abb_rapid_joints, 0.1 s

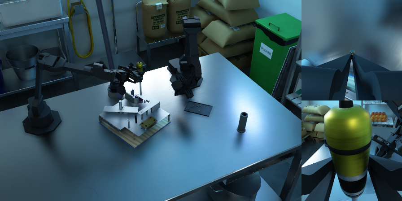R joints 60 15 87 74 47 92, 213 85 271, -30 89 -34, 95 32 0, 34. L joints 21 0 128 32 72 -75, 251 286 74, -42 -37 -83, 88 6 -47, 2. Camera 1635 -504 1308, -71 32 -63, 42 91 -1
T_ROB_R: MoveAbsJ [60.2,15.3,86.6,74.1,47.1,91.6], vmax, fine, tool0;
T_ROB_R: g_MoveTo 34.2;
T_ROB_L: MoveAbsJ [21.3,0.2,127.8,31.7,71.9,-75.0], vmax, fine, tool0;
T_ROB_L: g_MoveTo 1.8;

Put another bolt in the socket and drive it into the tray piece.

T_ROB_R: g_MoveTo 29.3;
T_ROB_L: MoveAbsJ [21.3,1.1,128.7,36.7,73.3,-63.8], vmax, fine, tool0;
T_ROB_L: g_MoveTo 0.0;
